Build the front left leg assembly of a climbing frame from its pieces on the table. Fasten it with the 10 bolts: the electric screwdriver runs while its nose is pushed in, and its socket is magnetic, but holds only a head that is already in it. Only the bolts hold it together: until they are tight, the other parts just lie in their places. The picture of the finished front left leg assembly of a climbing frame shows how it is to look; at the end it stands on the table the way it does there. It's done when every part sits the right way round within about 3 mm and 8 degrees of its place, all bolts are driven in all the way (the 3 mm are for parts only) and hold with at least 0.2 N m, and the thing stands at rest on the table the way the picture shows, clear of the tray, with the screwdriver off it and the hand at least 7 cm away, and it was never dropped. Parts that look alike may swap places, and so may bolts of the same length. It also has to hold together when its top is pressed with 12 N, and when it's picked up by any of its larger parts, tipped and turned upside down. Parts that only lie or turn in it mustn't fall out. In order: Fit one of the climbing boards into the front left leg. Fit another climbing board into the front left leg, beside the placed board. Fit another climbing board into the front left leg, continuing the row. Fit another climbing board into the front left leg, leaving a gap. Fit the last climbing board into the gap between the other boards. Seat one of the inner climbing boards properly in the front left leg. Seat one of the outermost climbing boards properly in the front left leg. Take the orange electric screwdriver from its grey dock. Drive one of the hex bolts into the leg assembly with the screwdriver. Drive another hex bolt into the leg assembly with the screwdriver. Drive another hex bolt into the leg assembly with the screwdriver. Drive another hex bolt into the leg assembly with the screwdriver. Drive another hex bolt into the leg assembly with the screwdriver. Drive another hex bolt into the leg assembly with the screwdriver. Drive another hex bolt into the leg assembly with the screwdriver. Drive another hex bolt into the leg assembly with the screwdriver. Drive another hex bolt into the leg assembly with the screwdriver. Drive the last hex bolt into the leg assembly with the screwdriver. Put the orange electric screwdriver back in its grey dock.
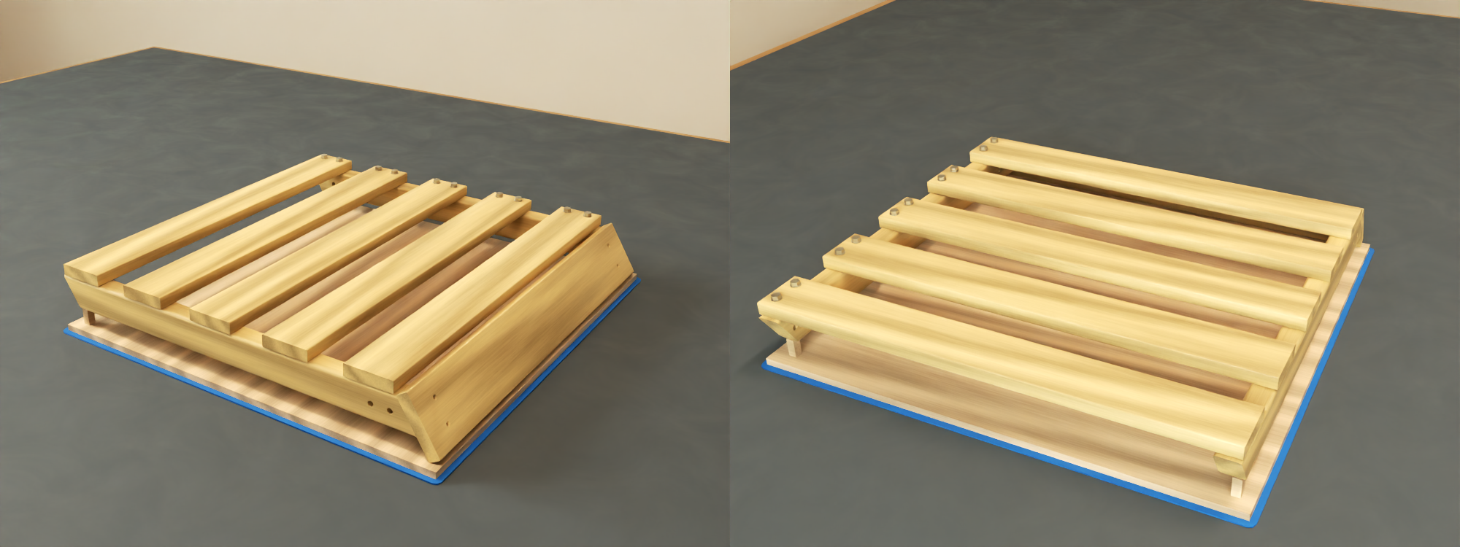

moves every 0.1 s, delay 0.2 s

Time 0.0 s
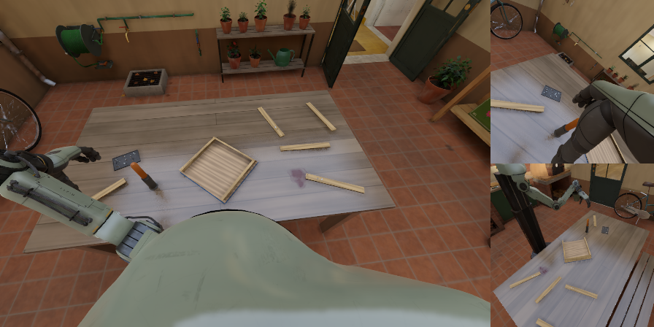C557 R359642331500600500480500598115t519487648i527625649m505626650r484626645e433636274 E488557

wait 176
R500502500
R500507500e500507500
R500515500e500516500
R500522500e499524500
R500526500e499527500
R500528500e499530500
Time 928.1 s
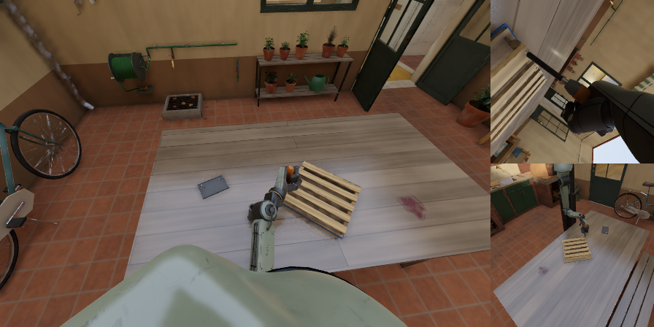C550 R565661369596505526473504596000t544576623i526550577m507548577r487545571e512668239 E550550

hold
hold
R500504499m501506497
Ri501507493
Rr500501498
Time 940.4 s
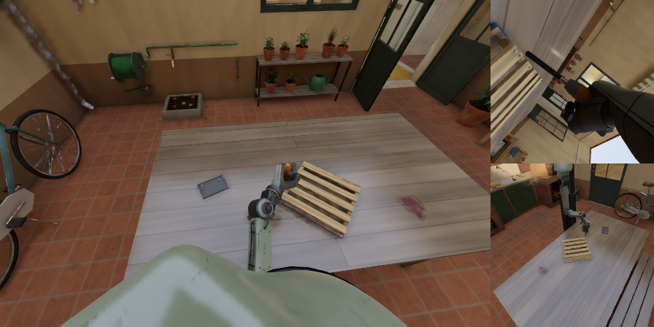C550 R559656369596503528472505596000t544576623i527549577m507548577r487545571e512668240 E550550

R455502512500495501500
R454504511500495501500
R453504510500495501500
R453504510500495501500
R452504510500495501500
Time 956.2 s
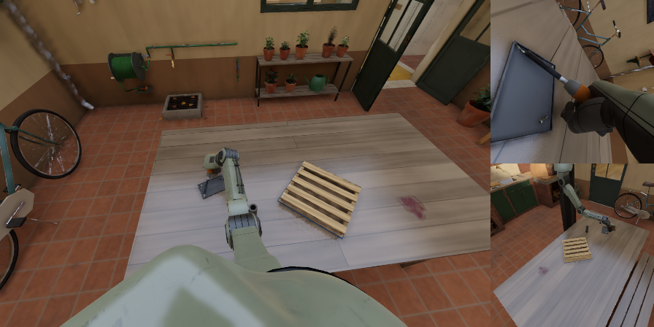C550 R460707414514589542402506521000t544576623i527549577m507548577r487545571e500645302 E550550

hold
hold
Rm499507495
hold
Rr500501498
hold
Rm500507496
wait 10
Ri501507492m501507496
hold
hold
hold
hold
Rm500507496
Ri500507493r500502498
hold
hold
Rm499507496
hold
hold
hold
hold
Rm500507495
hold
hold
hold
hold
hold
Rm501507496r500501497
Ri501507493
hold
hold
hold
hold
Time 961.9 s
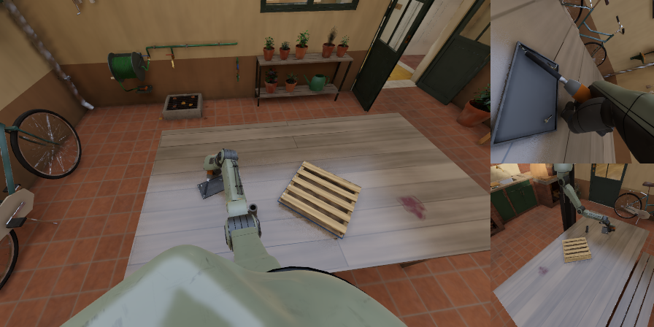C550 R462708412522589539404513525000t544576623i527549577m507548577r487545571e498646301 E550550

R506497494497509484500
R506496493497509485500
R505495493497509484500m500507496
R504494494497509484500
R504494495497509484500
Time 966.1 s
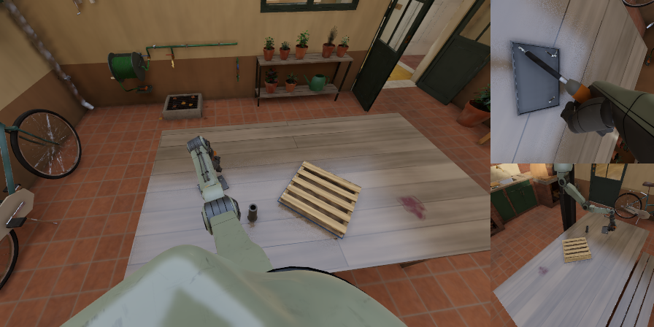C550 R471698409573567516435561546000t544576623i527549577m507548577r486545571e483634310 E550550

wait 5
Ri500507492
hold
hold
Rm500508496
hold
hold
Ri501507493r501502498
hold
hold
hold
hold
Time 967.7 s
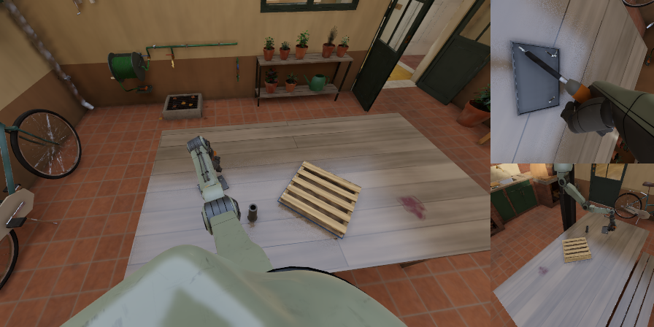C550 R471698409573567516435561546000t544576623i527549577m507548577r487545571e483634310 E550550

Rr499502498
hold
hold
hold
Rr500501497
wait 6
Rm500507495
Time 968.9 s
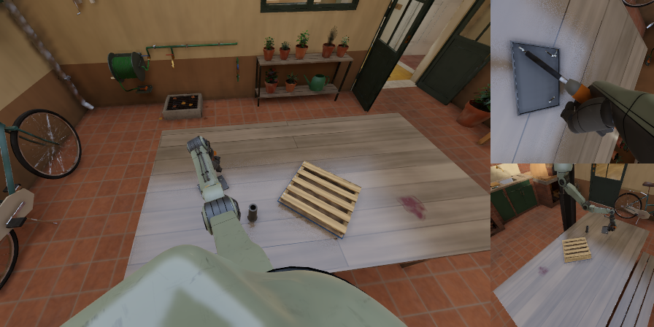C550 R471698409573567516435561546000t544576623i527549577m507548577r487545571e483634310 E550550

hold
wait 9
Rm500508496
hold
hold
hold
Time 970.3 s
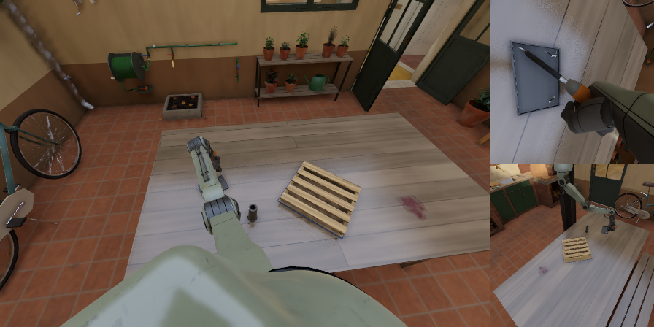C550 R471698409573567516435561546000t544576623i527549577m507548577r487545571e483634310 E550550

hold
hold
hold
hold
Rr500502498
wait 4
R502498499
R506496498502501500500
R512492497504501499500
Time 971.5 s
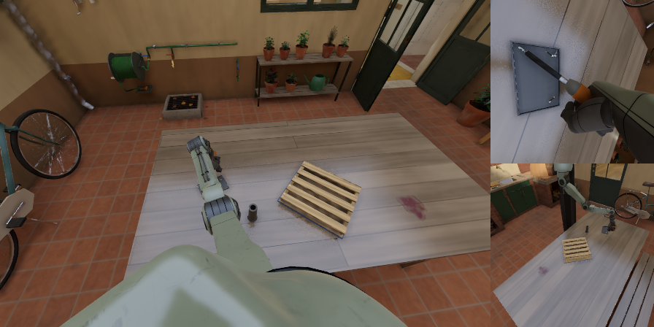C550 R471698409573567516435561546000t544576623i527549577m507548577r487545571e483634310 E550550

R521487495505502498500
R530482493507503497500m500507495
R536479492509503496500
R539477491510503495500
R541476491511504495500
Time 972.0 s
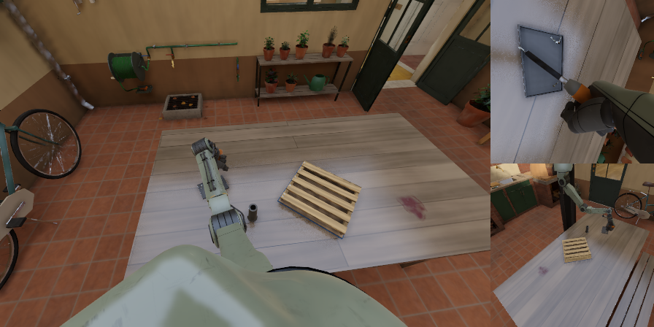C550 R483691407576562520439557554000t544576623i527549577m507548577r487545571e488642303 E550550

R543477490511504494500
R543478488511504494500r500501497
R543479487511504494500
R542479488511504494500
R541480490511504495500
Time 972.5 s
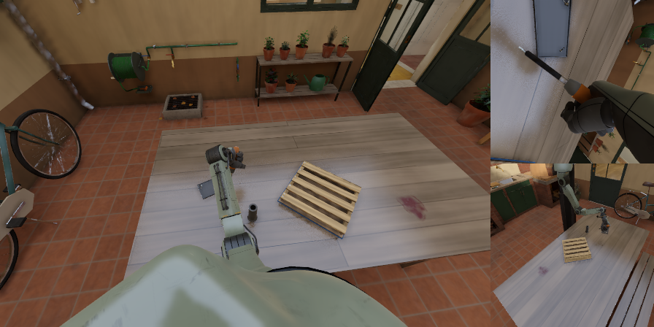C550 R506678402582550527447549569000t544576623i527549577m507548577r487545571e497654289 E550550

R541481489511504495500i501507493
R541482488511504494500
R542483487512504494500
R543484486512504494500
R542484485512504494500m499508496r499501498
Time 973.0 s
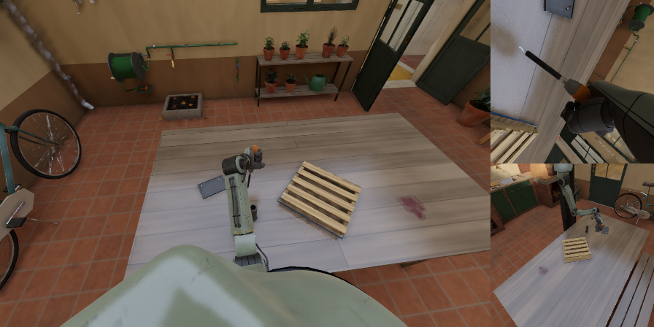C550 R530667396589535530457538582000t544576623i527549577m507548577r487545570e505661277 E550550

R541484484512504494500
R541485484512504494500
R542485484512504495500
R543486484512504495500
R540489485512504494500m500508496
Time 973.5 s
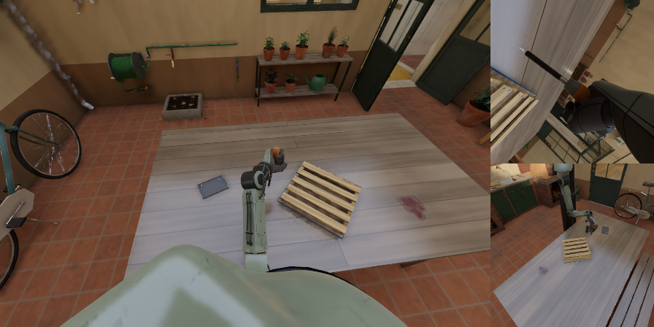C550 R556656387594517530467520592000t544576623i527549577m506548577r486545571e512666261 E550550

R535494487510503495500r500502498
R526499490507502497500
R516504494505502498500r501501498
R508506497
R502506499
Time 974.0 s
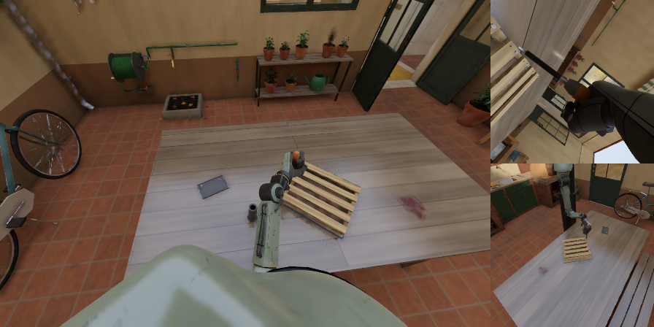C550 R572653381596505527473507596000t544576623i527549577m507548577r486545571e514667254 E550550

R500505500500500500500
R499503500
Rm501507496
R499500500r500501497
hold
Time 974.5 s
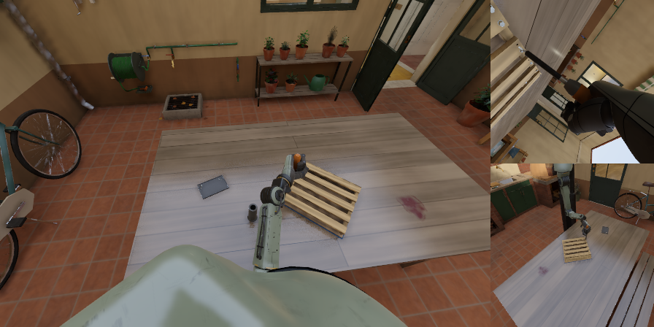C550 R573656381596503526474506596000t544576623i527549577m507548577r487545571e514667252 E550550

Ri500507493
hold
hold
Rm499508496
hold
hold
Rr499502498
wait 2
Rm500507495
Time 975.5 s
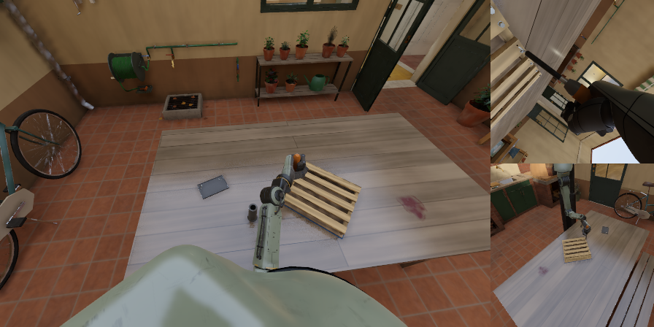C550 R573656381596503526474506596000t544576623i527549577m507548577r486545571e514667252 E550550

Rr500501497
Ri501507493
hold
hold
hold
hold
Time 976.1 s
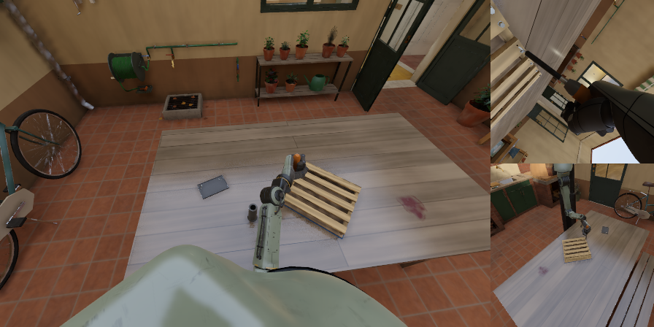C550 R573656381596503526474506596000t544576623i527549577m507548577r486545571e514667252 E550550

hold
Rr501501497
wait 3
R500500500m500508496
R501501501
R501501502
Rr499502498
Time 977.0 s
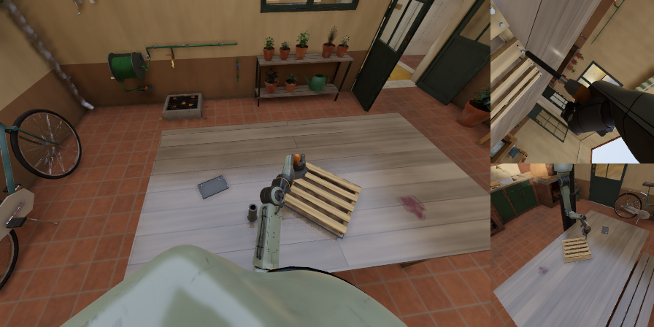C550 R573656381596503526474506596000t544576623i527549577m507548577r487545570e514667253 E550550

R500501501
R500502500
R500502500
hold
R500500500
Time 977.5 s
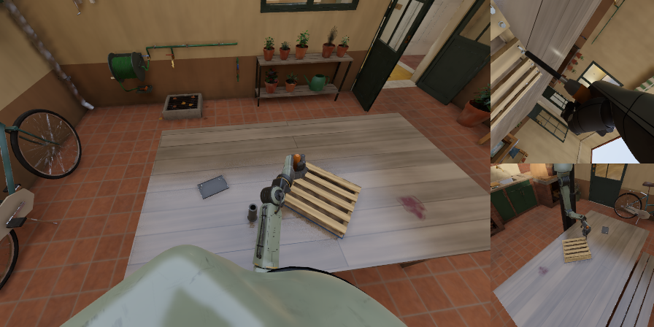C550 R574657381596503526474506596000t544576623i527549577m507548577r486545571e514667253 E550550

R500500501
hold
R499500500
R499501499
R500500498
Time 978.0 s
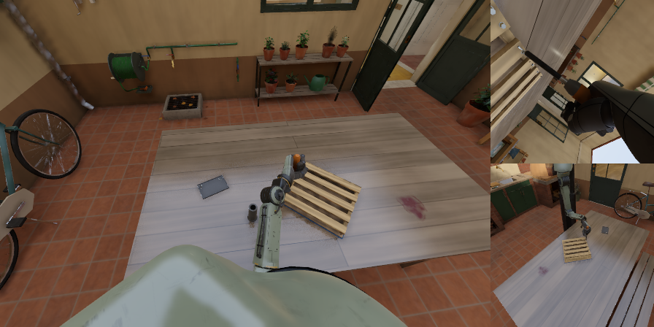C550 R574657382596504526473506596000t544576623i527549577m507548577r486545571e514667253 E550550

R501499498r500501497
R502499499
R502500500
R502500502
R501500502r501501498
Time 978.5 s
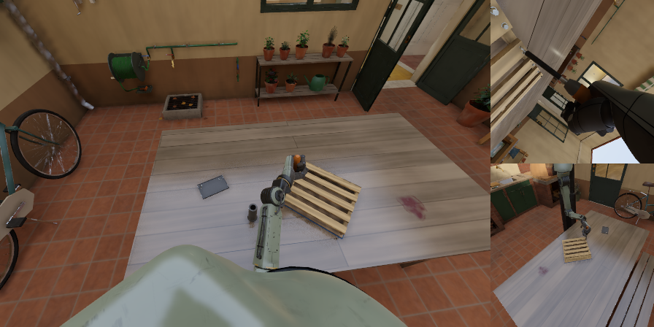C550 R574658381596503526473506596000t544576623i527549577m507548577r486545571e514667253 E550550

R499500502
R498499500
R498499498
R498499497501500500500
R500499497
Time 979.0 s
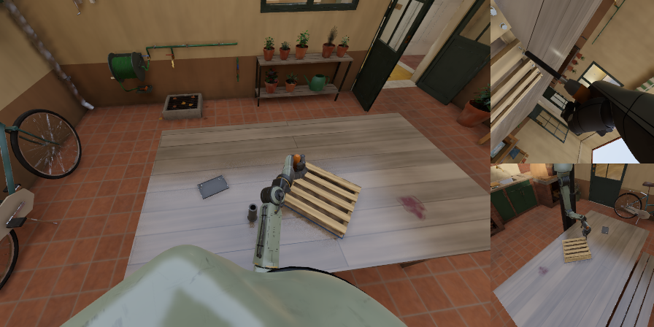C550 R574658382596504526473506596000t544576623i527549577m507548577r487545571e514667253 E550550

R503499498r499501497
R504500500
R503500501
R500500501
R498501500
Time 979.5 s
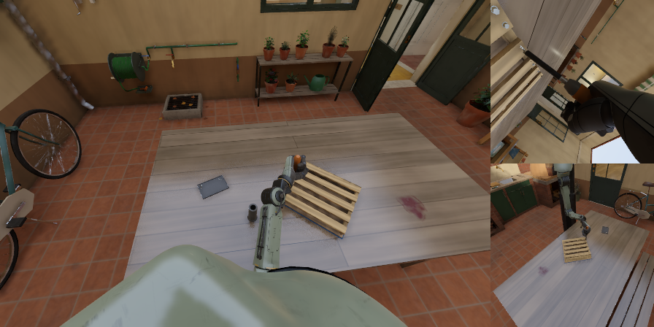C550 R574658381596503526473505596000t544576623i527549577m507548577r486545571e514667252 E550550

hold
R499500500
hold
hold
hold
